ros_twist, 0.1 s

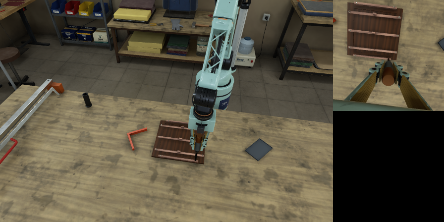R 406 -596 165, 0 0 -100, 77 64 0, 30. Base. Camera 856 -1169 1120, -56 45 -70, 63 78 0

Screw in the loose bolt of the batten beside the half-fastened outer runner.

twist: {linear: {x: 0.000, y: 0.000, z: -0.004}, angular: {x: 0.00, y: 0.00, z: 0.00}}
gripper: {position: 0.000}
cmd_vel: {linear: {x: 0.000, y: 0.000}, angular: {z: 0.00}}
